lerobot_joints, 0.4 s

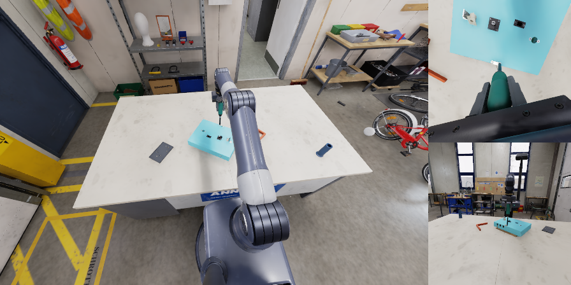R joints -3 73 23 0 84 2, 729 30 221, -2 0 -100, -1 100 0, 31. Torso joints 586. Base. Head -6 54. Camera 15 146 843, 58 -6 -81, -10 -99 0
{"j1.pos": -2.6, "j2.pos": 73.4, "j3.pos": 23.4, "j4.pos": -0.3, "j5.pos": 83.7, "j6.pos": 2.1, "grip.pos": 28, "t1.pos": 586.4, "forward.pos": 0.0, "left.pos": 0.0, "turn_left.pos": 0.0, "pan.pos": -5.9, "tilt.pos": 53.9}

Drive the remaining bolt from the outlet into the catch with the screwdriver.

{"j1.pos": -2.7, "j2.pos": 73.4, "j3.pos": 23.8, "j4.pos": 0.0, "j5.pos": 83.3, "j6.pos": 2.1, "grip.pos": 1, "t1.pos": 586.4, "forward.pos": 0.0, "left.pos": 0.1, "turn_left.pos": 0.0, "pan.pos": -5.9, "tilt.pos": 53.9}
